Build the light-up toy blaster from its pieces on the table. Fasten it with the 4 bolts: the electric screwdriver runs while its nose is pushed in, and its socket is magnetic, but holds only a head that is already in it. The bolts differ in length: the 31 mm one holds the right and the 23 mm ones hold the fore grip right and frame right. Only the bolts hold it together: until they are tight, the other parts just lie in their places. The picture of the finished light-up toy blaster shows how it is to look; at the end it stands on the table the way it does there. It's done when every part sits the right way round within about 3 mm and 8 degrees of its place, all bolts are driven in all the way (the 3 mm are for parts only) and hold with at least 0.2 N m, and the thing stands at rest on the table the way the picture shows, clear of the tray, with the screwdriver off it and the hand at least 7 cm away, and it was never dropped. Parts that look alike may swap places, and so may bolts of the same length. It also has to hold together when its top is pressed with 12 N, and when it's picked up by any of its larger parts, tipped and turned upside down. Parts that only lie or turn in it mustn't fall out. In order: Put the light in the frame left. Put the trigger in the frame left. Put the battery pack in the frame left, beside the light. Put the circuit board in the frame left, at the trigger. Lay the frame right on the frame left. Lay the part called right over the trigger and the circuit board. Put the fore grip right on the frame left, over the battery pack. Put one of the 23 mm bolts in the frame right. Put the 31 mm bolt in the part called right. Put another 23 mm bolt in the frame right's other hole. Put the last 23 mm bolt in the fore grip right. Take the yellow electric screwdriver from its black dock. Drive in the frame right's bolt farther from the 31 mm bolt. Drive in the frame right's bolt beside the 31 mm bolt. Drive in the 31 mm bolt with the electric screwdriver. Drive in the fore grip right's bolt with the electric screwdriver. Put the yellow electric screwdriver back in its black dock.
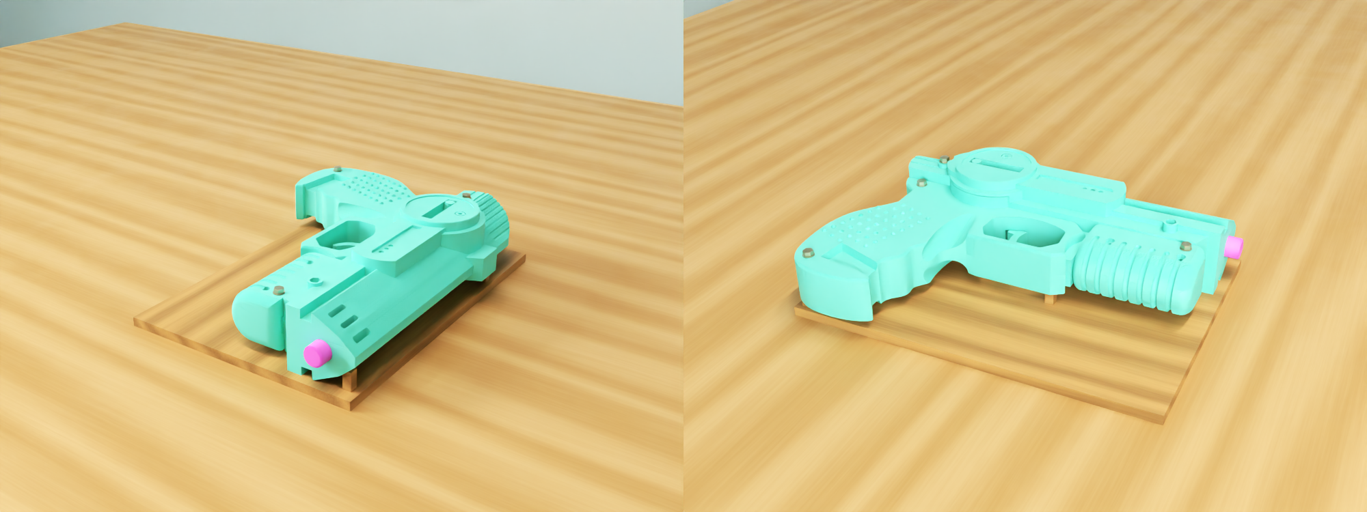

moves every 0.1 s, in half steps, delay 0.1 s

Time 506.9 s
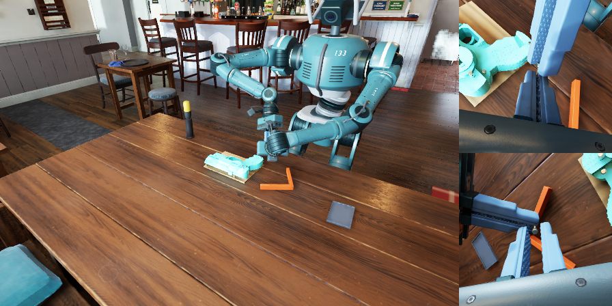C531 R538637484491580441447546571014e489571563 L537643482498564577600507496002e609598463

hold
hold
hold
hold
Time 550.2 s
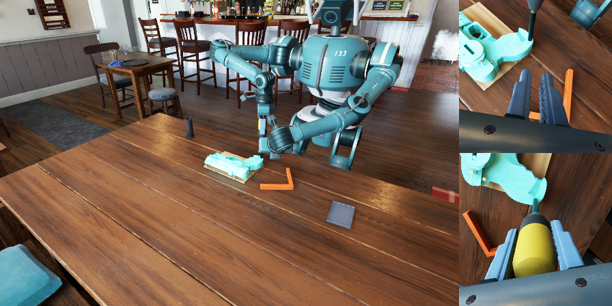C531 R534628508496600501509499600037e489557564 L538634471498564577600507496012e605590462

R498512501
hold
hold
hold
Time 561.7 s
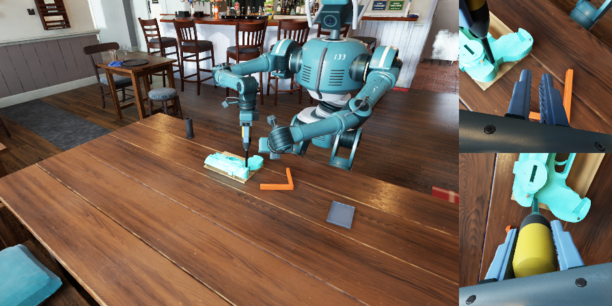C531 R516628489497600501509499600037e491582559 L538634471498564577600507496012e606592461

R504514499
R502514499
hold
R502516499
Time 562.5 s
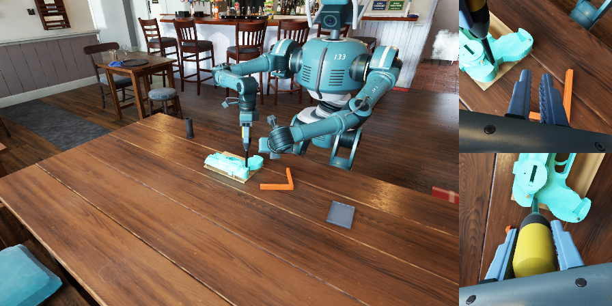C531 R516628489497600501509499600037e491582559 L538634471498564577600507496012e606592461

R504514499
hold
R502514499
hold
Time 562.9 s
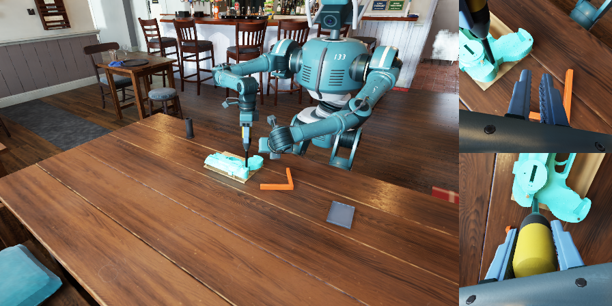C531 R517628489496600501509499600037e491582559 L538634471498564577600507496012e606592461

R502516499
hold
R504514499
hold
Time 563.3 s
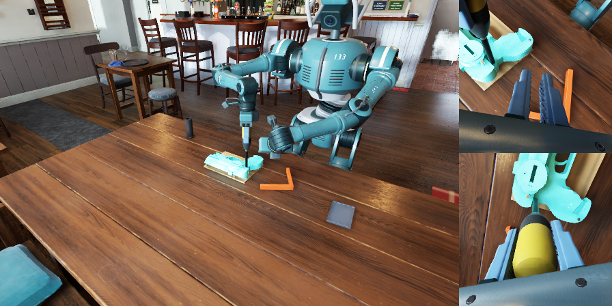C531 R516628489497600501509499600037e491582559 L538634471498564577600507496012e606592461

hold
hold
hold
hold
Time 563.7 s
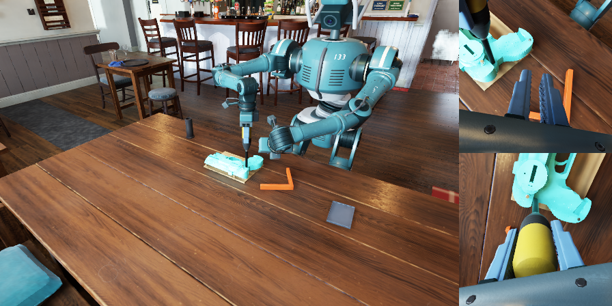C531 R516628489496600501509499600037e491582559 L538634471498564577600507496012e606592461

hold
hold
R502514499
hold
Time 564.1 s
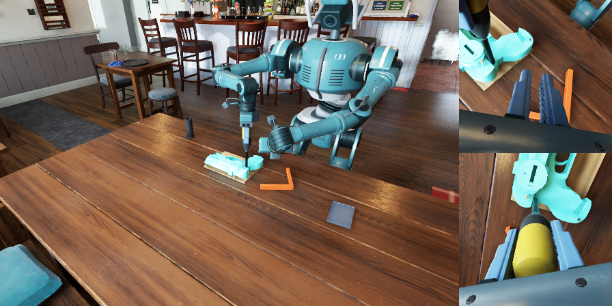C531 R516629489496600501509499600037e491582559 L538634471498564577600507496012e606592461

hold
R504514499
hold
R504516499
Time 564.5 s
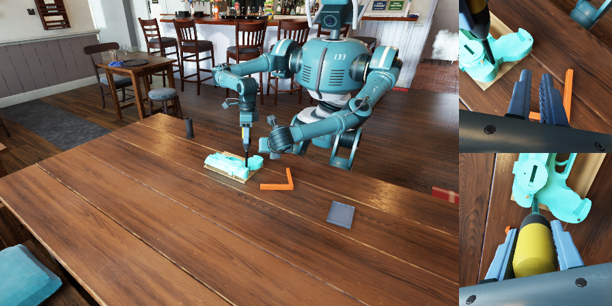C531 R516629489496600501509499600037e491582559 L538634471498564577600507496012e606592461

hold
hold
R502514499
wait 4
R504510499
R504504499
R504498499499498498500
R504494499
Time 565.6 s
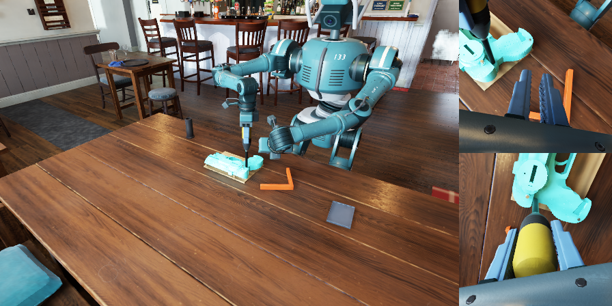C531 R516628489497600501509499600037e491582559 L538634471498564577600507496012e606592461

R502492499499496496500
R502490499499496496500
R504486499
hold
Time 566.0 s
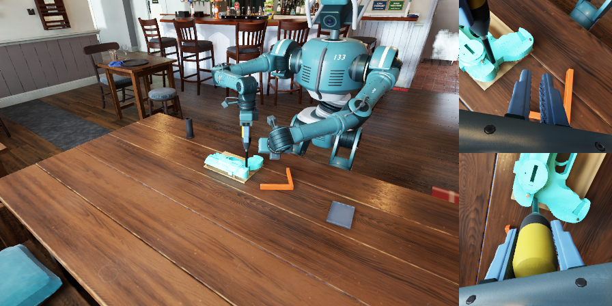C531 R516627489497600501507499600037e491582559 L537635471499564577600507496012e606592461

R500498500
R498500501500502500500
hold
R500496500500498500500
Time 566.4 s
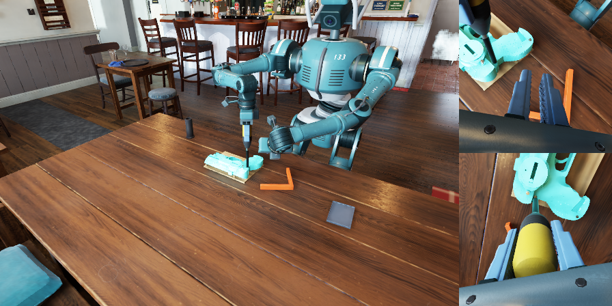C531 R517626489498600501507500600037e491581559 L538634471498564577600507496012e606592461

R500494500
R500494500
hold
R500496500
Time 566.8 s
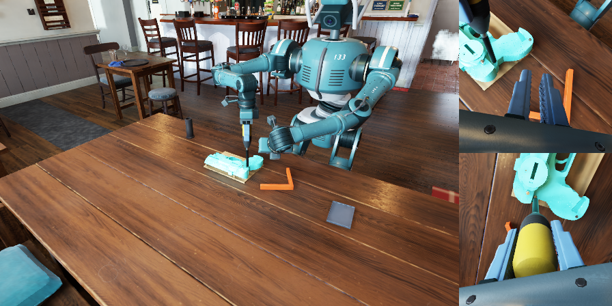C531 R517626489498600501506500600037e491581559 L538634471498564577600507496012e606592461

hold
hold
Re511552495
hold
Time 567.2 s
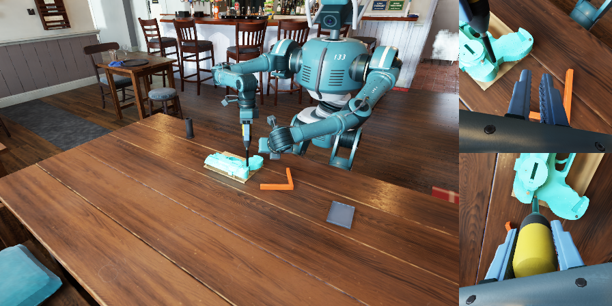C531 R517625489498600501506500600037e491581559 L538634471498564577600507496012e606592461

R501498502
R498488501e496484501
R498482499e494472500
R492474494499502502500
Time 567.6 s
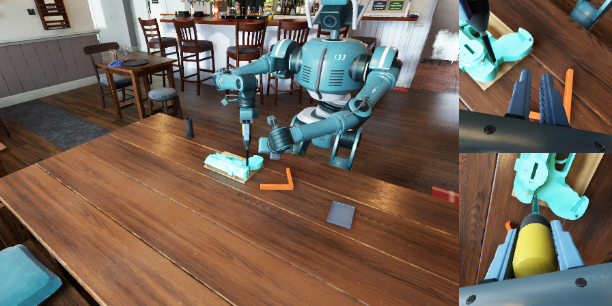C531 R517624489498600501506500600037e492586558 L538634471498564577600507496012e606592461

R488470493
R485470492500504500500
R487478491500504500500
R490486492
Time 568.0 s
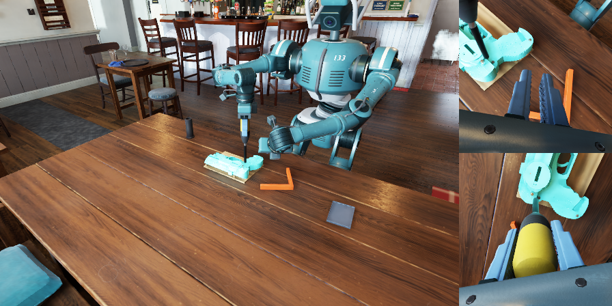C531 R514619488497600500508500600037e492582557 L538634471498564577600507496012e606593461

R493492496
hold
hold
hold
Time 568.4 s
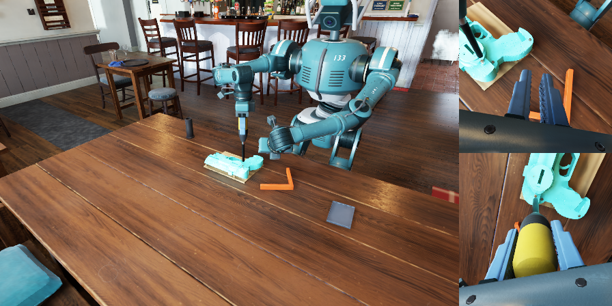C531 R513617486497600500509500600037e492581556 L538635471498564577600507496012e606593461

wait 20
R500500500
R499504498
R499508498501500502500
R500512500
R500514500
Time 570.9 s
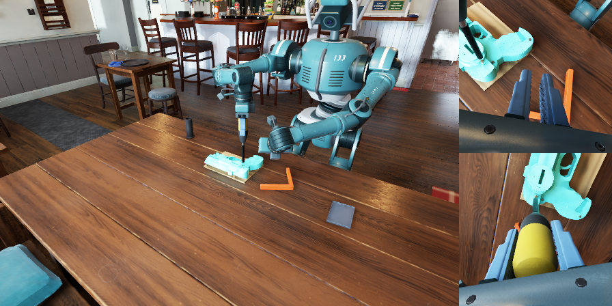C531 R513619486497600500509500600037e492582556 L538635471498564577600507496012e606593461

R498514501
R498510501502500499500
R500506500
hold
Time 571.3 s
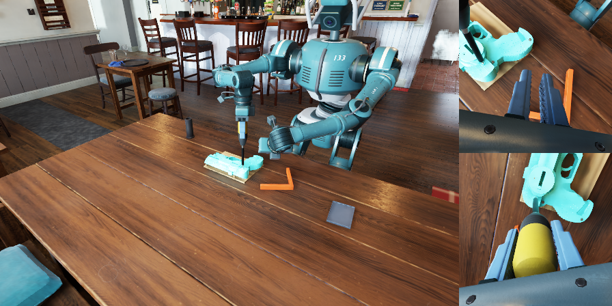C531 R512622486496600501509500600037e492583557 L538635471498564577600507496012e606593461

hold
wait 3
R500500500
R500506500
R500512500
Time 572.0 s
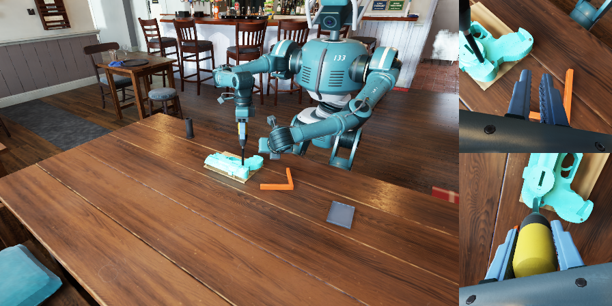C531 R513622486497600501509499600037e492583556 L538635471498564577600507496012e606593461

R500512500
R500516500
hold
R501512502
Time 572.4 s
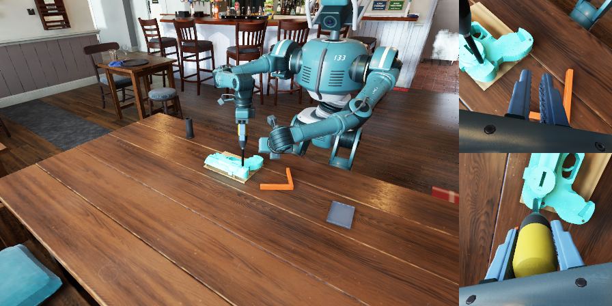C531 R512624486496600501509500600037e492584556 L538634471498564577600507496012e606593461

hold
R504512501
R501514498
hold
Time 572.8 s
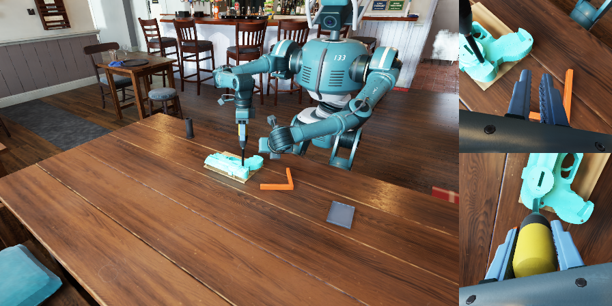C531 R513624486496600501509500600037e492584556 L538634471498564577600507496012e606593461

hold
R501510502
R500512500
hold
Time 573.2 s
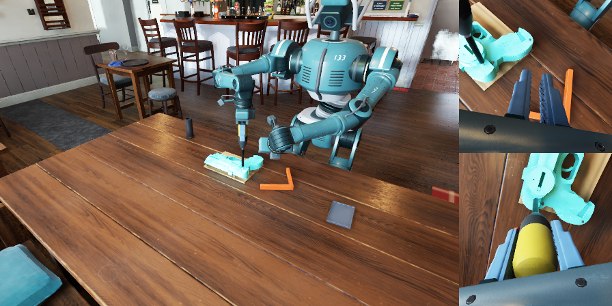C531 R513624486496600501509499600037e492584556 L538634471498564577600507496012e606593461

R500512500
hold
R500512500
R500512500
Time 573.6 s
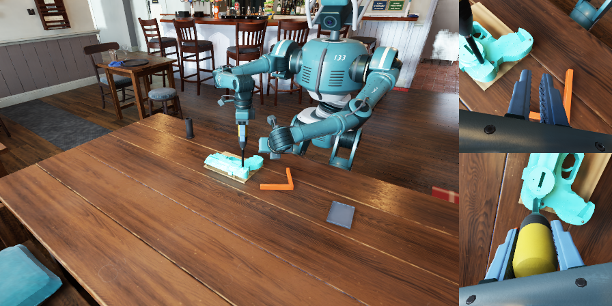C531 R512625486496600501509499600037e492584556 L538634471498564577600507496012e606593461

hold
hold
R500512500
hold
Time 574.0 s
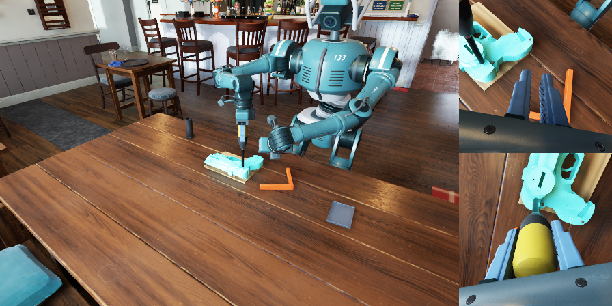C531 R512625486496600501509499600037e492584556 L538634471498564577600507496012e606593461

R500514500
hold
hold
R500514500
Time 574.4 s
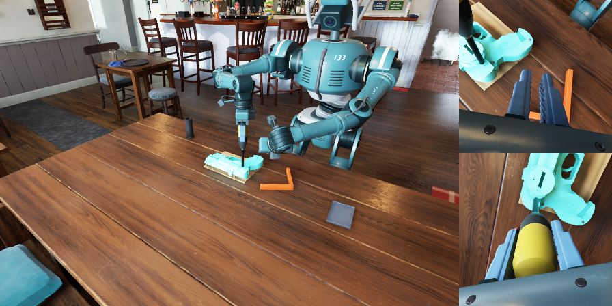C531 R512625486496600501509499600037e492584556 L538634471498564577600507496012e606593461

hold
R500514500
hold
R500514500
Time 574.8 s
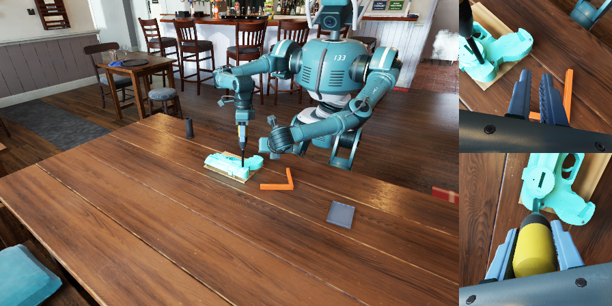C531 R512625486496600501509499600037e492584556 L538634471498564577600507496012e606593461

hold
R500514500
hold
R500514500
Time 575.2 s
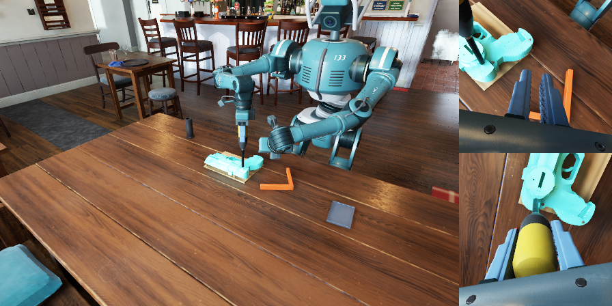C531 R512625486496600501509499600037e492584556 L538634471498564577600507496012e606593461

hold
R500514500
hold
R500516500
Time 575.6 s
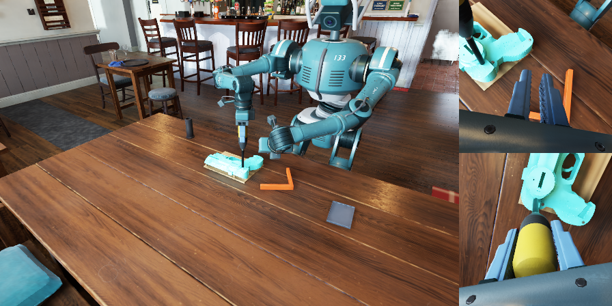C531 R512626486496600501509499600037e492585557 L538634471498564577600507496012e606593461

hold
R500514500
hold
R500514500
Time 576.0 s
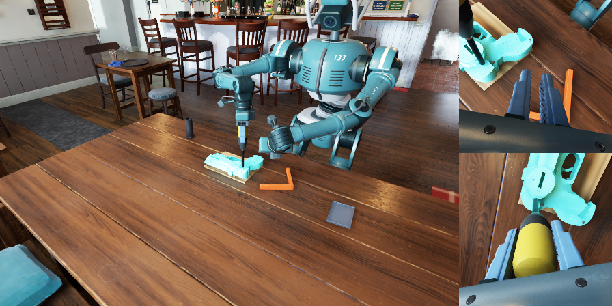C531 R512626486496600501509499600037e492585557 L538634471498564577600507496012e606593461

hold
R500514500
hold
R500514500
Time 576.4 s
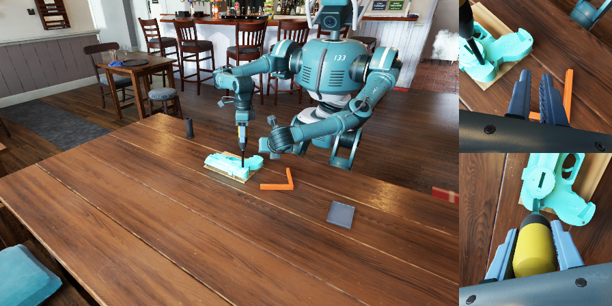C531 R512626486496600501509499600037e492585557 L538634471498564577600507496012e606593461

hold
R500516500
hold
hold
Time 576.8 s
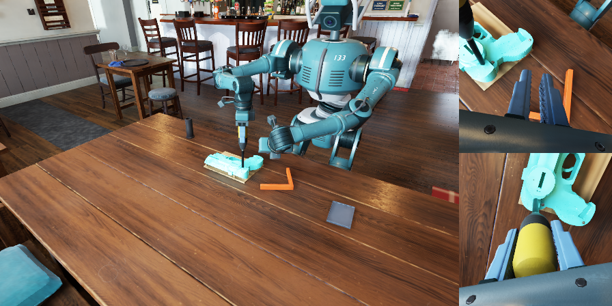C531 R512626486496600501509499600037e492585557 L538634471498564577600507496012e606593461

R500514500
hold
hold
hold
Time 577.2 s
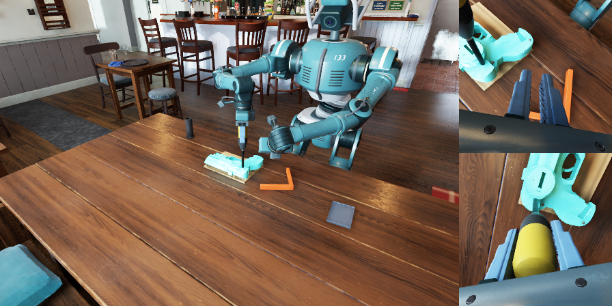C531 R512626486496600501509499600037e492585557 L538634471498564577600507496012e606593461

R500510500
R500504500
R500498500
R500494500500498500500
R500492500
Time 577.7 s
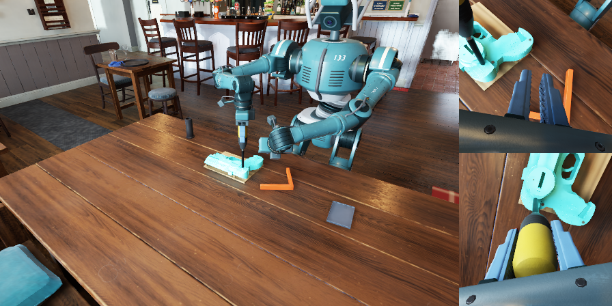C531 R512625486496600501509499600037e492584557 L538634471498564577600507496012e606593461

R500488500500496500500
R500486500
hold
R500496500500502500500
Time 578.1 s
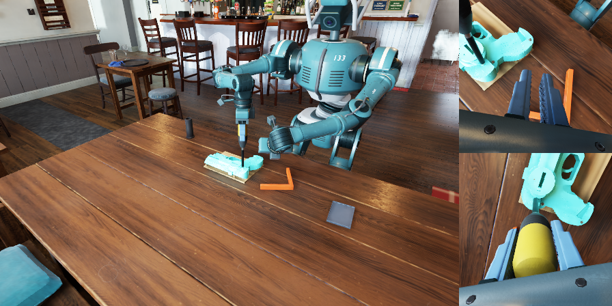C531 R512624486496600501507499600037e492584556 L538634471498564577600507496012e606593461

R500496500500504500500
R500496500500502500500
R502496499500498500500
R502494499500496500500
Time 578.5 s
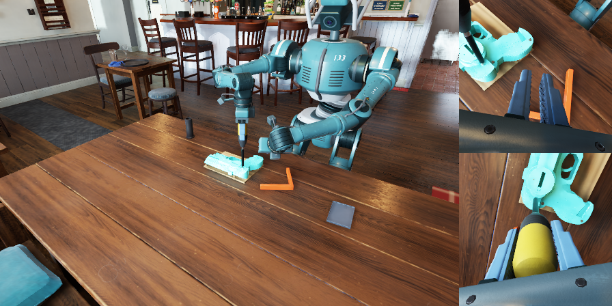C531 R512623486496600501508499600037e492583556 L538634471498564577600507496012e606593461

R500494500
hold
hold
hold
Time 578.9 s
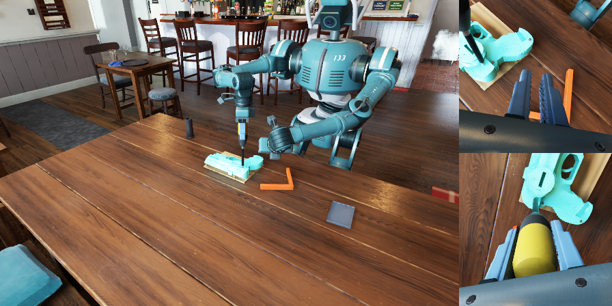C531 R512622486496600501506499600037e492583556 L538634471498564577600507496012e606593461

hold
Re506524498
hold
hold
R499494502
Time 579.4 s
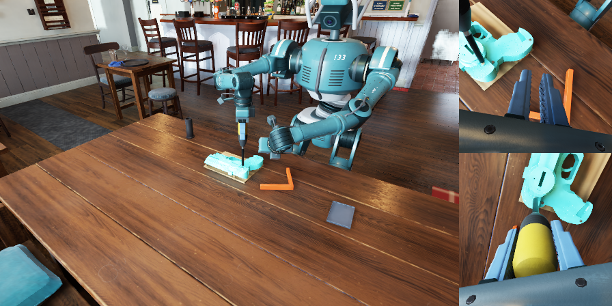C531 R512623486496600501506499600037e493586556 L538634471498564577600507496012e606592461

R495490505e494486508
R484486517e487476522
R472486528
R460488542498502501500
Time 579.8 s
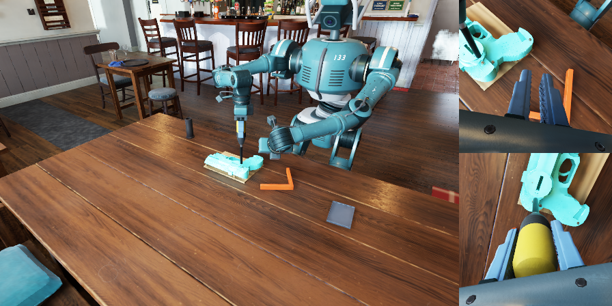C531 R510621488496600501507499600037e492584558 L538634471498564577600507496012e606593461

R449490555
R439492566500502500500
R434494570
R435496567500502500500
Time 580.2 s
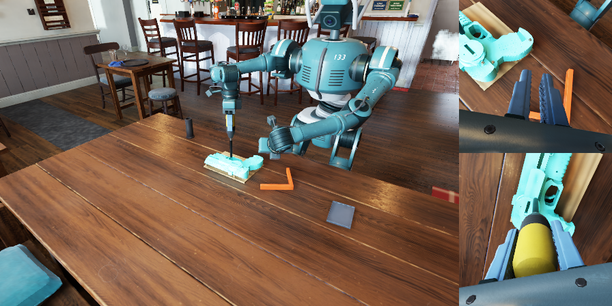C531 R499619501496600501508500600037e488582570 L538635471498564577600507496012e606592461

R437496565
R446498560500502500500
R454498552
R468500536
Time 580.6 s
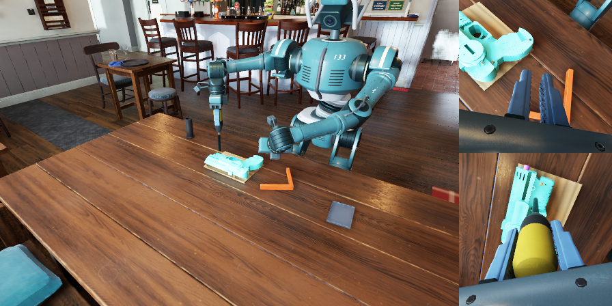C531 R486619514496600500509500600037e486581586 L538634471498564577600507496012e606592461

R479500520
R490500509
hold
hold
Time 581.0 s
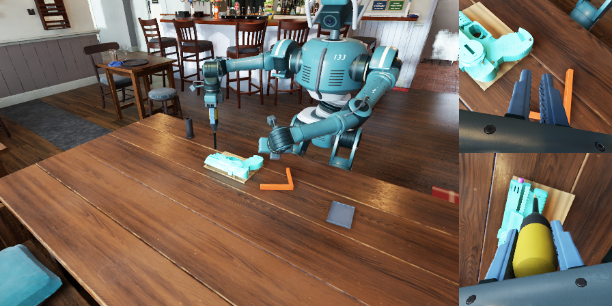C531 R482619518496600500509500600037e486581591 L538635471498564577600507496012e606592461

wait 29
R500498500
R500500500
R500506500
R498512499
R498514499
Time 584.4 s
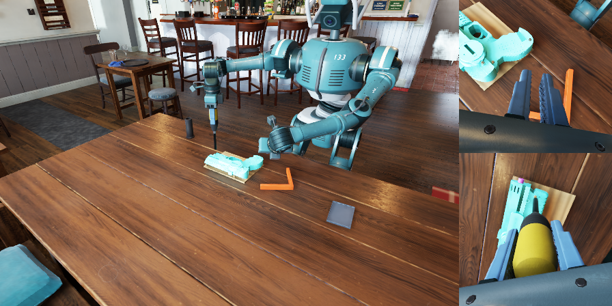C531 R482621518496600500509500600037e486581591 L538635471498564577600507496012e606592461

R500514500
R502510499
R500506500
hold
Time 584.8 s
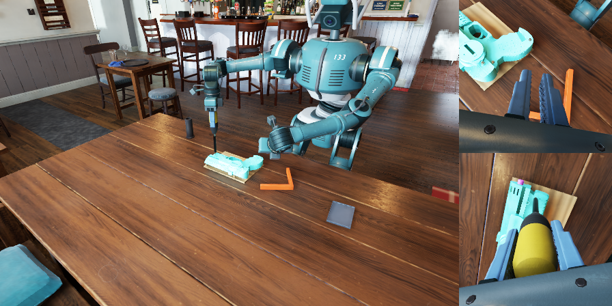C531 R482623517496600500509500600037e487582591 L538635471498564577600507496012e606592461

hold
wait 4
R500502500
R500508500
R500514500
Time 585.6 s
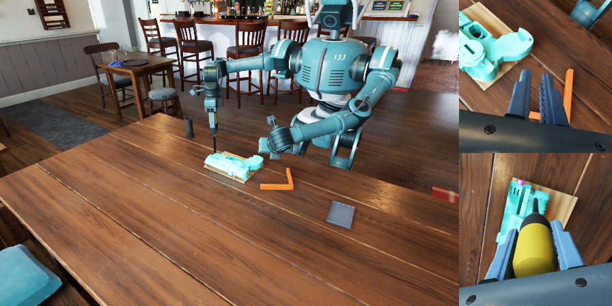C531 R482624517496600500509500600037e487582591 L538635471498564577600507496012e606592461

R500514500
R502516499
hold
R502512499
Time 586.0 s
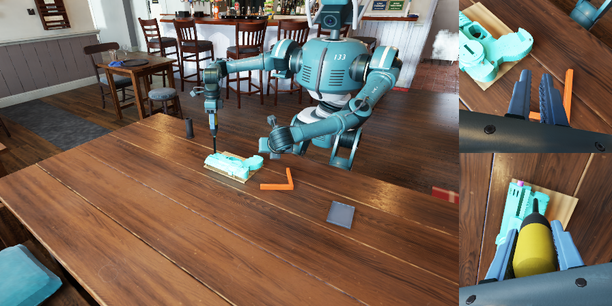C531 R482626518495600501509500600037e487583591 L538634471498564577600507496012e606592461

R502512499499500498500
hold
hold
R500512500
